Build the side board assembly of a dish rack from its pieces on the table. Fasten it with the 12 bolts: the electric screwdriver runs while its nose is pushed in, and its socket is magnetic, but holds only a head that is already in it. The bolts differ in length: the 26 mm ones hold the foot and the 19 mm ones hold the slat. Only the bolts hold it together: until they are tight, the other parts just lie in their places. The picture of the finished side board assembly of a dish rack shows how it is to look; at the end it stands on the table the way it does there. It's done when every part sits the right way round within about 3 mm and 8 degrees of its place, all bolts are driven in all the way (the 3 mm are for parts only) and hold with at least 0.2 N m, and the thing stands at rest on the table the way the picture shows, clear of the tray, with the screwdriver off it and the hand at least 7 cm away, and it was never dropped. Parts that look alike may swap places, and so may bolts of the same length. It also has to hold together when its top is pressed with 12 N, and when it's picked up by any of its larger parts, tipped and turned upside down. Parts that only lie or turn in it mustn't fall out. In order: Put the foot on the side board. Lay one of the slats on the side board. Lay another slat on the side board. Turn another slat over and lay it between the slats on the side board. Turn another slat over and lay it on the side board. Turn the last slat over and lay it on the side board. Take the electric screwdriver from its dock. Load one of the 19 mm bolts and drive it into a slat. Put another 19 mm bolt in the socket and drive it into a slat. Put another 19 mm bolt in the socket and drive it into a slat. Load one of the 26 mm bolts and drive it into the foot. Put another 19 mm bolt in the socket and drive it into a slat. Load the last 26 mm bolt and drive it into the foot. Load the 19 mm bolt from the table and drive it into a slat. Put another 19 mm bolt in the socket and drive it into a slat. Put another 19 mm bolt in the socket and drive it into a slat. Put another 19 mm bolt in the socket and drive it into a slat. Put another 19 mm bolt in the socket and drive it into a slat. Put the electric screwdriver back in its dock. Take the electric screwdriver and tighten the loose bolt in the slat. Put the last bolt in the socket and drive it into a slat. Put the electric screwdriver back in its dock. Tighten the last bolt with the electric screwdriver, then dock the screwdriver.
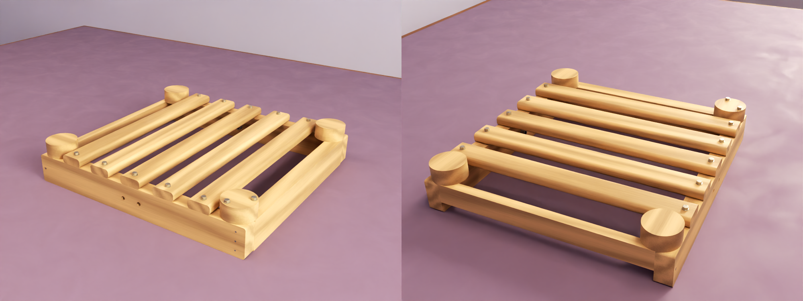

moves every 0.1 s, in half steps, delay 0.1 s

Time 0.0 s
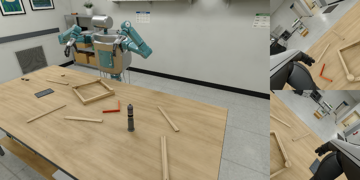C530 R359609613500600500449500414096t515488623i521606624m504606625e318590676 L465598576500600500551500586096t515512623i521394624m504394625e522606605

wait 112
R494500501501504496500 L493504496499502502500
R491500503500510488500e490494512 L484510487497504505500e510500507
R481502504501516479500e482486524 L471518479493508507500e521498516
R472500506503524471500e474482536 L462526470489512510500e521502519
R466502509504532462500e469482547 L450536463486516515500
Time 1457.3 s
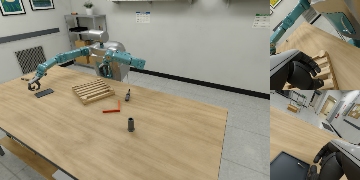C530 R266685581507597475422490438001t518535606i519558607m506544574e300638679 L428656600508600496584491447019t515470625i524436625m507436625e509629597

L500470500t500503500i500497501m500497501
L498474499t500504500i500497500m500496500
L497480501t500510500i500491500m500491500
L499488502t500514500i500487500m500487500
Lt500517500i500484500m500484500
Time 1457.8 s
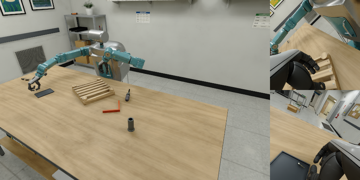C530 R266685581507597475422490438001t518535606i519558607m506544574e300638679 L428650601508600496584491447037t515479624i524427625m507427625e507628595

Lt500518500i500483500m500483500
Lt500517500i500484500m500484500
hold
hold
hold
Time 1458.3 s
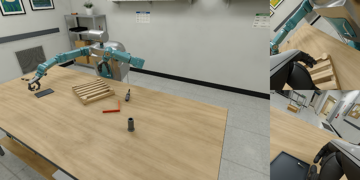C530 R266685581507597475422490438001t518535606i519558607m506544574e300638679 L428649601508600496584491447087t515505625i524402626m507402626e507627595

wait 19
R502494504500498500500 L506500494500498500500t500495500i500504500m500505500
R505486510499496502500 L514500485500496500500
R509472523497492505500 L529502474499494502500t500491500i500509500m500510500
R514456533496488507500 L544504462499490502500t500489500i500510500m500512500
R519440544495484508500 L558506447501488503500t500489500i500510500m500512500
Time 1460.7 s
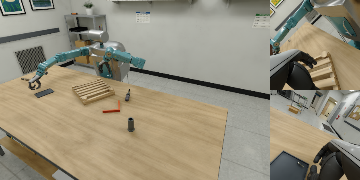C530 R267682583506596474424488436001t518535606i519558607m506544574e297637684 L431649598508600496586491449078t515500625i524407626m507407626e509628597

R525430552493480510500 L568512437501484503500t500490500i500510500m500505500
R527426558493478510500 L573516433501484503500t500497500i500504500m500505500
R526426562495476511500 L574518434501484503500t500497500i500504500
R527428565495476511500e482472579 L576522435499482502500t500501500i500501500m500501500
R527428568495478511500 L575526437499482502500t500491499i499506499m500504499
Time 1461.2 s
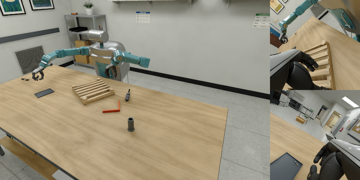C530 R273664597502595469438476425001t518535606i519558607m506544574e289632703 L448653582505600498592495461054t515488625i524419626m507420626e521630606

R528430571495478511500 L573530436501482503500t501481497i499511498m500509497
R529430569495478511500 L572534434501482503500t501475495i499513498m499513497
R530432567496478514500 L570536436499482502500t500506501i500496501m500497501
R532434569496478514500 L568540437499484502500i501491501m500492502
R533436570497476512500 L563540441499484502500t499516502
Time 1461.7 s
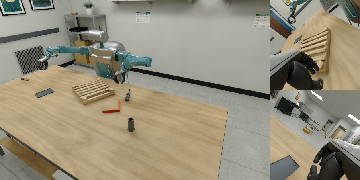C530 R281645615497593464458466416001t518535606i519558607m506544574e287627724 L468661564502600499597498477026t516470622i523430625m506429624e526631612

R532438571497476512500 L556536448499486502500
R530446567497480512500 L542530461499490502500
R527452561498482511500 L528522473500492500500
R523464546497486508500 L514512485
R515476529498490506500 L506504494
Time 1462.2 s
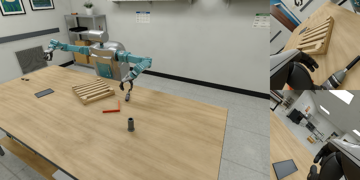C530 R289630633493591459478459411001t518535606i519558607m506544574e290626740 L481670552500600500599500488050t515486624i524421625m506421625e525632612

R508488517
R503494507500498500500
hold
hold
hold
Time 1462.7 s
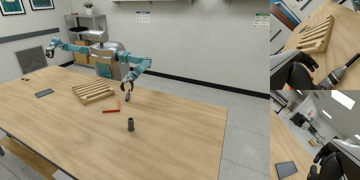C530 R291627637492590458484457411001t518535606i519558607m506544574e291626743 L482670552501600500599499489050t515486624i524421625m506421625e525632611

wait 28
L498508503
L496518507
L496524507
L496526507501500503500
L497518505
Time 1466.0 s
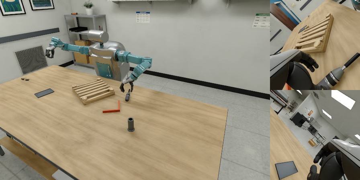C530 R291627637492590458484457411001t518535606i519558607m506544574e291626743 L481673553501600500599499489050t515486624i524421625m506421625e526632612

hold
hold
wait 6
L500502500
L500506500
L500508500
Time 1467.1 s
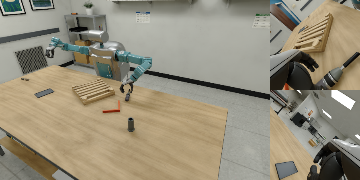C530 R291627637492590458484457411001t518535606i519558607m506544574e291626743 L480676553500600500599500489050t515486624i524421625m506421625e527632613

L500510500
L500512500
L501512498
L501512498
L501512498
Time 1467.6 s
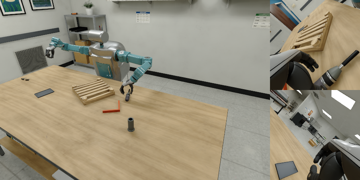C530 R291627637492590458484457411001t518535606i519558607m506544574e291626743 L481678553500600500599500489050t515486624i524421625m506421625e527633613

L500512500
L500512500
L500512500
L501512498
L500512500
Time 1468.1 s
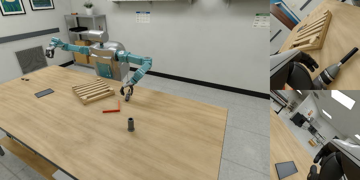C530 R291627637492590458484457411001t518535606i519558607m506544574e291626743 L481682553500600500599500489050t515486624i524421625m506421625e527633613

L500512500
L500510500
L500510500
L502512501
L502512501
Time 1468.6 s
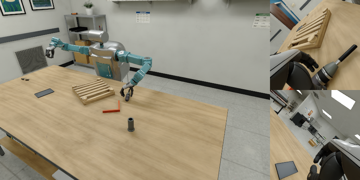C530 R291627637492590458484457411001t518535606i519558607m506544574e291626743 L481685553500600500599500489050t515486624i524421625m506421625e526633613

L500512500
L500512500
L500508500
L500506500
hold
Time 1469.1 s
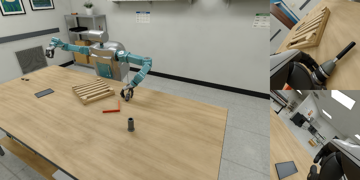C530 R291627637492590458484457411001t518535606i519558607m506544574e291626743 L481688553499600500599500489050t515486624i524421625m506421625e526634613

hold
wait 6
Lt500494500i500504500m500504500
Li500505500m500505500
Lt500494500i500505500m500505500
Lt500496500i500505500m500505500
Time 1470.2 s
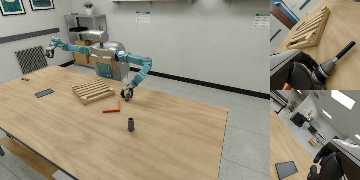C530 R291627637492590458484457411001t518535606i519558607m506544574e291626743 L481688553500600500599500489043t515482624i524424625m506424625e526634613

Lt500496500i500504500m500505500
Li500504500m500505500
Lt500496500i500504500m500505500
Lt500502500i500504500m500502500
Lt500499500i499500500
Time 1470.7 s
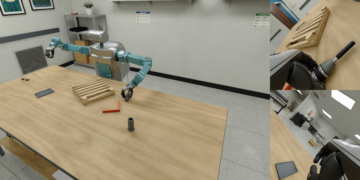C530 R291627637492590458484457411001t518535606i519558607m506544574e291626743 L481688553500600500599500489032t515477624i524430625m506431625e526634613

Lt500494499i499501500m500502499
Lt501489498i499503499m500503499
Li500504499m500504499
Lt500490498i500505499m500506498
hold
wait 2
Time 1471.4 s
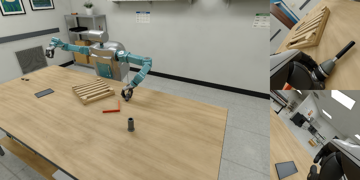C530 R291627637492590458484457411001t518535606i519558607m506544574e291626743 L481688553500600500599500489029t515476624i524431625m507431625e526634613

Lt501489498i499505499
L498496499t502477493i499511497m499511496
L498492499t504464486i498518495m499518493
L498490499t504461484i498520494m499519492
L500488500t504462484i497521493m499520492
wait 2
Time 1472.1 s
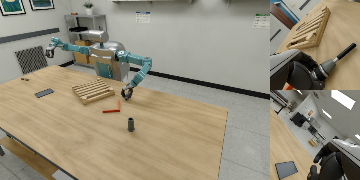C530 R291627637492590458484457411001t518535606i519558607m506544574e291626743 L481687553500600500599500489026t515474624i524432625m507433625e526634613

Lt504462483
hold
hold
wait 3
L499498502
hold
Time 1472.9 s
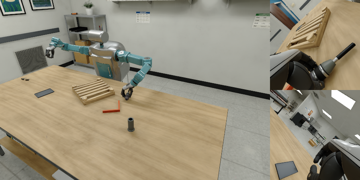C530 R291627637492590458484457411001t518535606i519558607m506544574e291626743 L481687553500600500599500489026t515473624i523432625m506433625e526634613

hold
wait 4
L500494500
L500490500
L501482498
L503472499
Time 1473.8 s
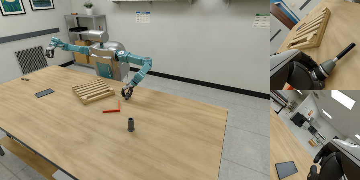C530 R291627637492590458484457411001t518535606i519558607m506544574e291626743 L481686553500600500599500489026t515473624i523432625m506433625e526634613

L502458501
L502444504
L501430503
L499424502t503463484
L498420499
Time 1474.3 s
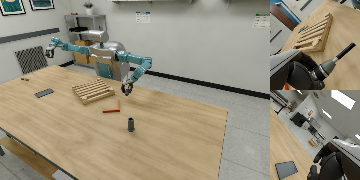C530 R291627637492590458484457411001t518535606i519558607m506544574e291626743 L481674553500600499599500489026t515473624i523432625m506433625e527632613

L498418499
L498418499
L497420501
L498422499499500497500
L502424497498498496500
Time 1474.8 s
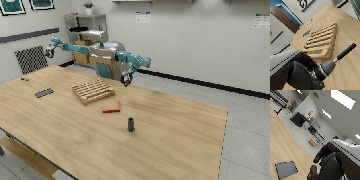C530 R291627637492590458484457411001t518535606i519558607m506544574e291626743 L481653553499600500599501489026t515473624i523432625m506433625e523631609

L505432489492494495500
L507444478487490491500
L509456465479488484500
L512466456473484480500e486480488
L515472448468480479500
